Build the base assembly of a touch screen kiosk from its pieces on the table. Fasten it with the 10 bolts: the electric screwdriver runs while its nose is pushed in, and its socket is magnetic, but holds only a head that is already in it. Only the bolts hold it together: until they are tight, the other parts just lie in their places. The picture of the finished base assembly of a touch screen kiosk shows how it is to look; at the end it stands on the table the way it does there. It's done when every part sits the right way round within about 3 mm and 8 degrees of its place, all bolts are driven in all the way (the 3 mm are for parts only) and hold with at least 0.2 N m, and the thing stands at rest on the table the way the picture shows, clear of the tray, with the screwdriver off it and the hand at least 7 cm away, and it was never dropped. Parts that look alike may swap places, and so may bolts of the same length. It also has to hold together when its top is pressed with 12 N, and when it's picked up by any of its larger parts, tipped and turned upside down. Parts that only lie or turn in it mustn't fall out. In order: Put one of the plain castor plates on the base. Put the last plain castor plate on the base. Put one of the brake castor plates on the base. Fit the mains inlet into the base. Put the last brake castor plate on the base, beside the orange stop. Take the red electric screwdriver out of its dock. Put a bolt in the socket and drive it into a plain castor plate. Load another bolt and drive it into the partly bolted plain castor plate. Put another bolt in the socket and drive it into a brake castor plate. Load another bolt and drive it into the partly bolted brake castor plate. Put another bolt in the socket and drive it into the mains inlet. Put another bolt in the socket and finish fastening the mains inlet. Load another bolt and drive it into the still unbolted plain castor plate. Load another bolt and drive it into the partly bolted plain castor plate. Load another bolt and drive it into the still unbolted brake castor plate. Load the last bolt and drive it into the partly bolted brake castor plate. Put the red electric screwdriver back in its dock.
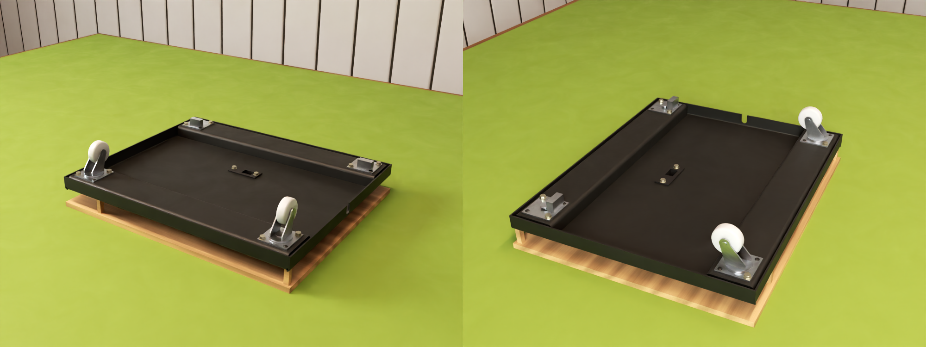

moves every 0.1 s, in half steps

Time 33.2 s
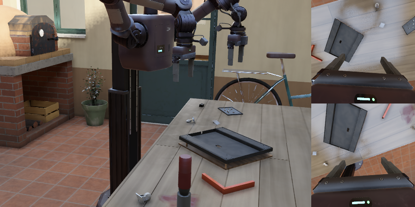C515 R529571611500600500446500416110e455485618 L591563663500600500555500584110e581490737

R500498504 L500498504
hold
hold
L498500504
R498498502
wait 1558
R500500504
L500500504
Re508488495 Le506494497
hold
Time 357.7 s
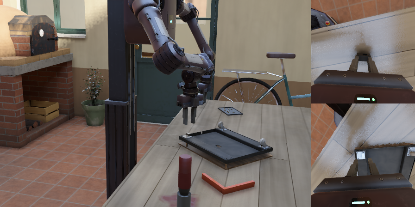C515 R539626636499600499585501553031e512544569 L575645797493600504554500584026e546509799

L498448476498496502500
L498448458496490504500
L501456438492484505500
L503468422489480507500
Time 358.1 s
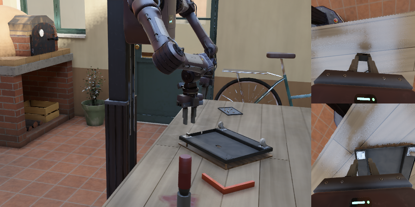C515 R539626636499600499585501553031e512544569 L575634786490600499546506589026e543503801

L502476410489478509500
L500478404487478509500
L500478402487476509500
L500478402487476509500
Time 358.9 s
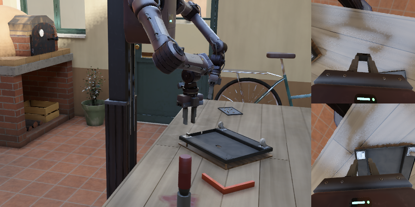C515 R539626636499600499585501553031e512544569 L576625743481595475509527596026e549507798

L500480402487478509500
R502496500500498496500 L502478400487478509500
R508490501503496490500e505486486 L502478400487476509500
R516482503506490480500e498472472 L502478400487476507500
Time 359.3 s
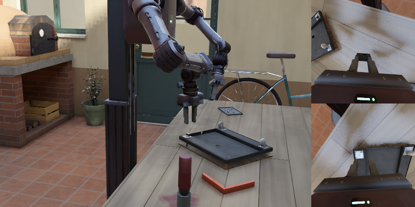C515 R541625637504600501584496555031e512543568 L577621721480591463490536593026e553513795

R527472508509484469500 L502478400487476507500e526522480
R531464511511482461500 L502480408489478507500
R531462509509482461500 L504482424491482507500
R531462509509482463500 L503484436492484505500
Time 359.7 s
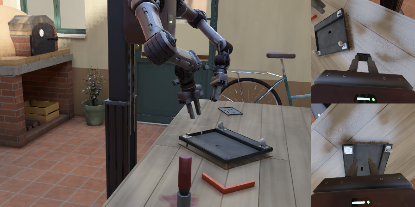C515 R548618639530595510571471564031e504535559 L578617702482586453473542587026e558517791

R531464511509482465500 L505486440492484505500
R533462511509482463500e456466476 L503484440492484505500
R535458511511480461500e451480484 L503482440492486505500
R535456509511480459500e453492492 L501482438492484505500
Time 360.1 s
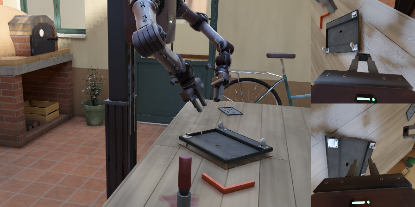C515 R555609642552582522550449570031e495528554 L579613689484582446462546580026e561521787

R539450513512478451500 L502482424490480505500
R545442516513474445500 L504482410489478507500
R547452518510476451500 L504482406487476507500
R543466520509482461500 L506482406487476507500e507548460
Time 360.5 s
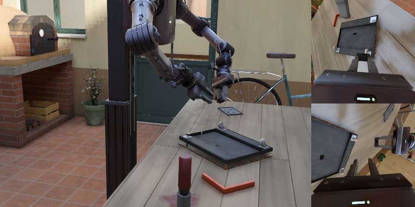C515 R565599645572557539516431571031e489527553 L580609669490577436446549568026e564529781

R536484521506488472500 L505482416489480507500e485570459
R529498518503492484500 L504482428490482505500e469580459
R519502514 L500488450494486505500e471562467
R509504509 L501492470496492504500e482538476
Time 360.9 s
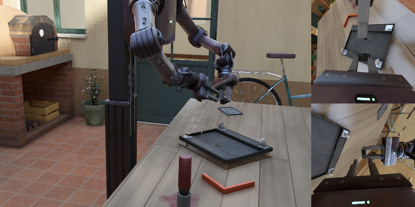C515 R571598648575549544505428569031e493530555 L582606655494572431436550558026e559543773

R504502504 L499494486498496500500
hold
hold
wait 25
R500500502
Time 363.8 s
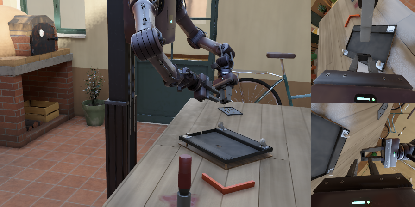C515 R572598649575549544506428569031e493531555 L582606654495572431435551557026e558545772

R504504504500500498500
R509508507
R515512511
R521514516
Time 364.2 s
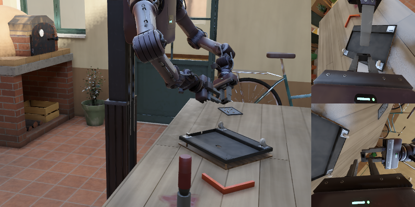C515 R574600650576548544505428569031e495533557 L582606654495572431436551557026e558545772

R525516518502500498500
R523516516
R515512511
R509506509
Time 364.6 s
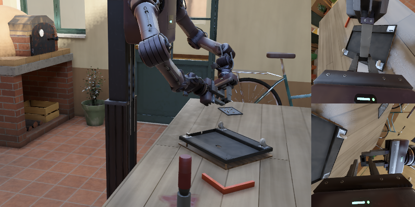C515 R579604653576547545504427569031e499537560 L582606654495572431435551557026e558545772

R506504504
R502502502
hold
R498500502500500500469
hold
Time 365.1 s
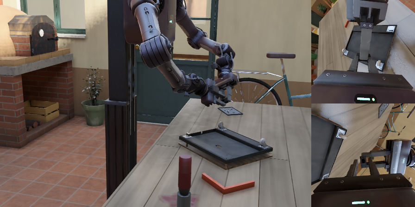C515 R580604654576547545505427569031e500538560 L582606654495572431436551557026e558545772

R498498500
R498498500
hold
hold
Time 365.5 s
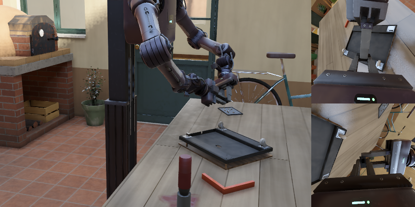C515 R580604654576547545504427569016e500538560 L582606654495572431435551557026e558545772

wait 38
L498498502500500500514
L498498502500500500512
hold
hold
hold
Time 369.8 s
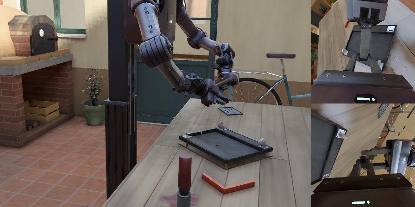C515 R580604654576547545505427569016e500538560 L582606654495572431435551557039e558545772

L498496504
L499490508e494502503
L500480518e485504509
L499472530e479504514
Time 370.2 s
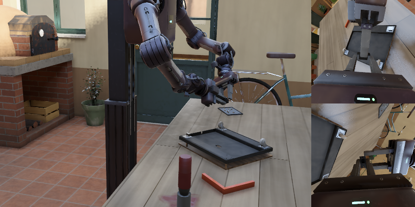C515 R580604654576547545505427569016e500538560 L582604656495572431435551557038e556545773

R496498500 L502476544506506499500
R496498496498502502500 L503484556512512495500
R495506488497506510500 L504498573521520490500
R494518475496510520500 L503516589531530485500
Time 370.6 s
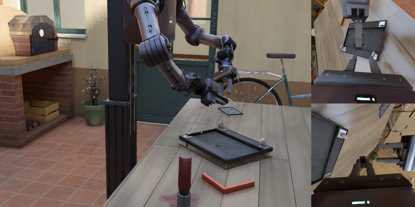C515 R580605652575550543508428569016e500537560 L583601669492578438443547567038e556540778

R491532461493516534500 L506526599538536483500
R486542447488522545500 L507530603542538481500
R483546436488524551500 L509532603542538481500
R481548434488526553500e529480494 L510532601542536481500
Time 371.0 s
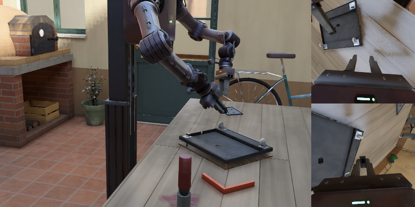C515 R577614642561574528539441570016e501533558 L585607691491594466471530591038e560534780

R480548432485526555500 L510528597540536483500e520474502
R480548432485526555500 L508524591535534485500e524466504
R477548434485526555500e560512527 L508520577529526486500e520468504
R475546438485526555500 L503514554521518490500e516476501
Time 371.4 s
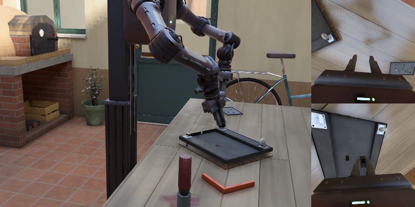C515 R573625627531595510571470564016e510533560 L587613710498600493496507600038e564528782

R476544446488524549500 L501506532515512493500
R479546458491518537500 L499502514
R486542473494512526500
R491538487497506514500
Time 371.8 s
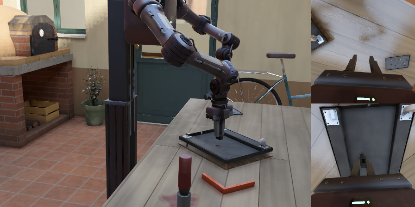C515 R570635617503600500584498554016e520537567 L588614715500600500502500600038e565526782

R494530496
R496520500
R498510502500500500500
R498504500
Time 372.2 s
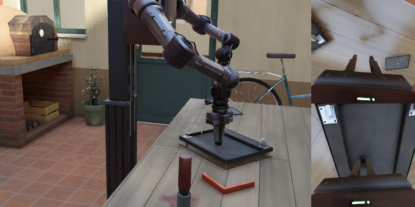C515 R569640617500600500585500553016e520539569 L587614714500600500502500600038e565526782

hold
hold
hold
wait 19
R500502500501500494500
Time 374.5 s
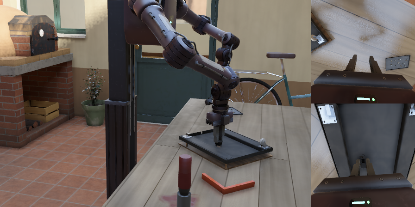C515 R569640617500600500585500553016e520539569 L588614714500600500502500600038e565526782

R502504498501502486500
R500504496501502486500
R500504496501500492500
R498504498
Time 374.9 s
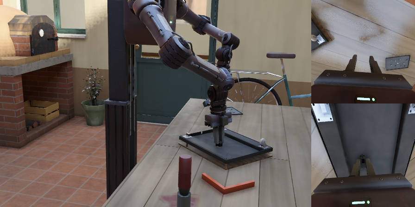C515 R570641616508600500585493552016e517539567 L587614714500600500502500600038e565526782

R498504500
R496502500
R492500499
hold
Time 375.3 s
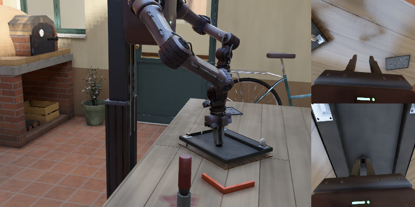C515 R570642616509600500585493552016e516539566 L588614714500600500502500600038e565526782

R494500501
hold
hold
R496500500
R496500502
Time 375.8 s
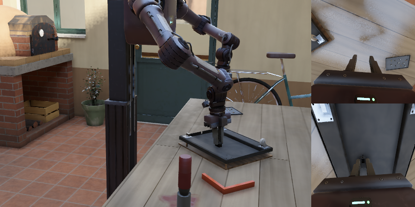C515 R569642617509600500585492552016e516539566 L588614714500600500502500600038e565526782

R498502502
R498502500500500502500
R500502500499500506500
R500502498501500506500 L498498500
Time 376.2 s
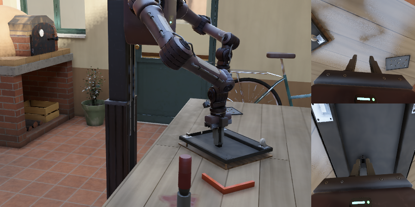C515 R569642617506600500585495552016e518540568 L587614714500600500502500600038e565526782

R500500498502500504500
R500498500500500502500
hold
hold
R498500498
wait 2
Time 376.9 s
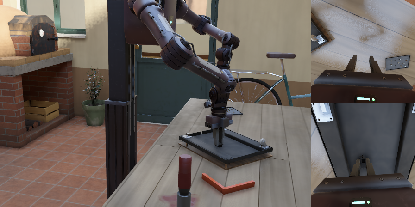C515 R570643617504600501585496552016e518540568 L588614714500600500502500600038e565526782

hold
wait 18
R500500500500500502500
R500504500500500504500
R500508500499500506500
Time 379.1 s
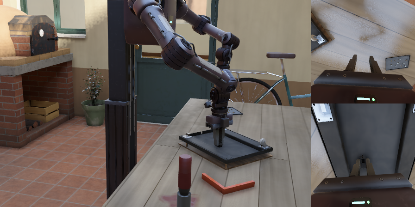C515 R570643617502600500585498552016e519540569 L588614714500600500502500600038e565526782

R500508498
R498508498
R498506498
R498504498500500500500
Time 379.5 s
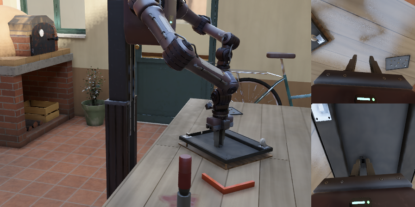C515 R570645617501600500585499552016e520541570 L588614714500600500502500600038e565526782

hold
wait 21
R498502500500500500515
R498502500500500500511
hold
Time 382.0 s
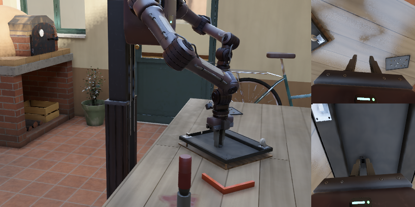C515 R570645617500600500585500552016e521541571 L588614714500600500502500600038e565526782

hold
hold
hold
hold
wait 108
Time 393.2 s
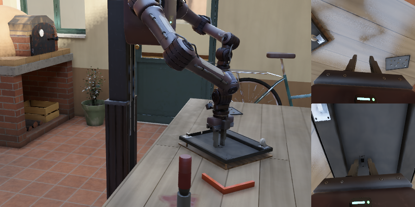C515 R570645617500600500585500552027e521541571 L588614714500600500502500600038e565526782

R494496498
R494488498
R498472500
R500456500
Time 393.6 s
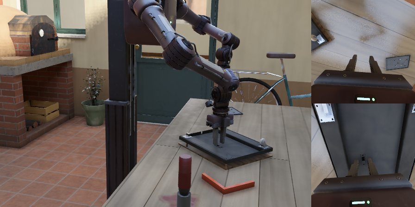C515 R570641616500600500585500552027e520540569 L588614714500600500502500600038e565526782

R500448500
R500448502
R498456502
R498468500
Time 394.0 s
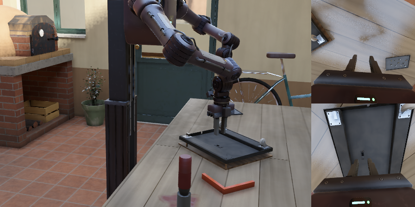C515 R570630617500600500585500552027e520537567 L588614714500600500502500600038e565526782

R496484500
hold
hold
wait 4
B500497500
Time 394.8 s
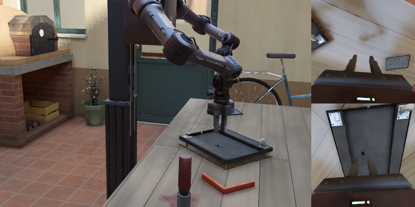C515 R570629617500600500585500552027e520536566 L588614714500600500502500600038e565526782

R498498500 B500489500
B500476500
B500463500
B500453500
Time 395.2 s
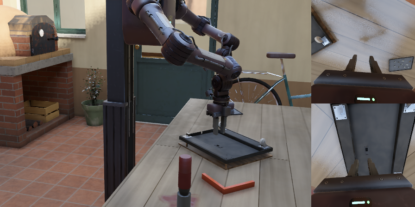C515 R568629608500600500585500553027e517536557 L585614706500600499501501600038e562526772

B499447500
B499443500
B500444500
B500448500
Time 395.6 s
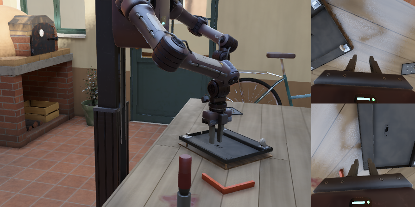C515 R560629583500600501585499552027e511536534 L578614681501600500502500600038e555526749

B500455500
B500464500
B500476500
B500489500
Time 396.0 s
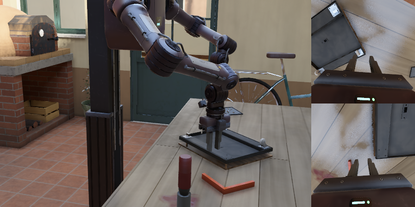C515 R556629567500600501585499552027e506536518 L573614665501600500502500600038e551526733

hold
hold
hold
hold
